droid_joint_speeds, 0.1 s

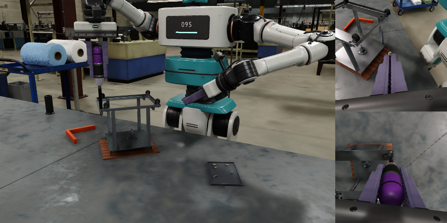R joints 120 14 -123 65 -53 82 1, 561 -118 307, 1 0 -100, 63 -78 0, 33. L joints 67 66 -85 109 -42 58 -77, 352 113 197, -20 -84 -50, -98 16 13, 2. Torso joints 388. Base. Camera 1268 562 459, -83 -48 -29, -50 86 0

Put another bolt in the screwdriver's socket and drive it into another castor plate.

[0.00, 0.00, 0.00, 0.02, -0.01, -0.01, 0.01, 0.82, -0.07, -0.02, 0.08, 0.05, 0.05, 0.00, -0.36, 1.00, 0.000, 0.000, 0.000, 0.00]
